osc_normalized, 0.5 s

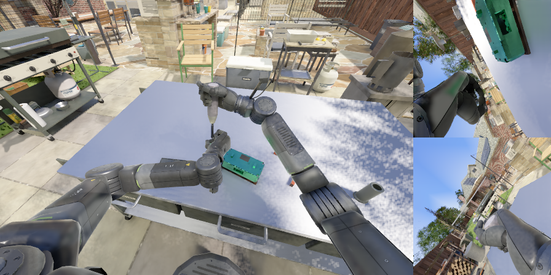R 527 167 355, -52 85 13, 86 52 3, 0, tips 36 65 102, 19 34 73, 5 32 73, -9 28 70, -21 27 69. L 537 112 148, 72 62 -31, -63 77 6, 0, tips 17 -40 107, 19 -52 108, 7 -43 68, -10 -41 61, -21 -40 55. Base. Head 14 41. Camera 107 21 597, 68 18 -71, 24 -97 -2

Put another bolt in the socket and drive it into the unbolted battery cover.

[0.000, 0.000, 0.000, 0.000, 0.000, 0.000, 1.00, 0.000, 0.000, 0.000, 0.000, 0.000, 0.000, 0.000, 0.000, 0.000, 0.000, 0.000, 0.000, 0.000, 0.000, 0.000, -0.001, 0.001, 0.021, -0.007, -0.001, -0.008, 1.00, 0.000, 0.000, 0.000, 0.000, 0.000, 0.000, 0.000, -0.007, -0.011, 0.005, -0.006, -0.003, -0.005, -0.002, -0.007, 0.000, 0.000, 0.000, 0.000, 0.000]
